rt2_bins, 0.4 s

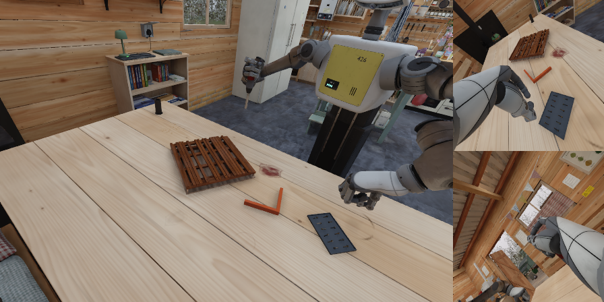R 484 -141 416, 0 98 19, 92 -7 38, 0, tips 25 84 119, 25 93 111, 6 53 84, -12 47 80. L 555 371 185, -10 0 -100, -46 89 4, 2, tips 17 -37 123, 19 -64 124, 7 -47 79, -11 -43 71. Base. Camera 1104 475 605, -50 -65 -57, -83 55 9

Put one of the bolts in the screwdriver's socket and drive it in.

0 128 128 128 128 128 128 254 128 128 128 128 128 128 128 128 128 128 128 128 132 118 96 122 138 73 255 128 120 126 129 134 125 128 128 124 128 128 125 128 128 128
